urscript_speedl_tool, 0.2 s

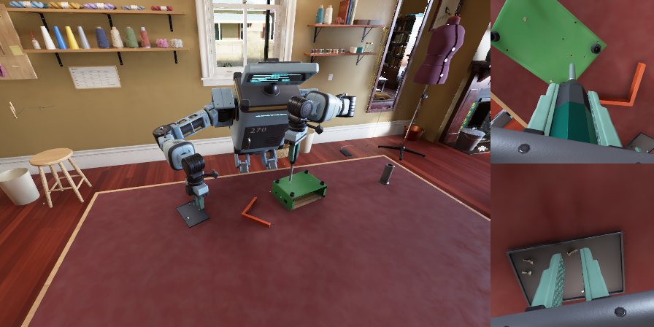R -200 648 743, 2 100 0, 64 -1 -77, 20. L 201 442 809, 0 100 1, -59 1 -80, 31. Base. Camera 688, 0 51 86, 100 0 0

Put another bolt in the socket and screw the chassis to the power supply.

speedl(in_tool([-0.013, -0.003, 0.015, 0.03, -0.02, -0.02]), a=5) # right
rq_move(208) # right
speedl(in_tool([0.057, -0.012, 0.044, 0.00, 0.00, 0.67]), a=5) # left
rq_move(220) # left
set_base([0.000, 0.000, 0.00])
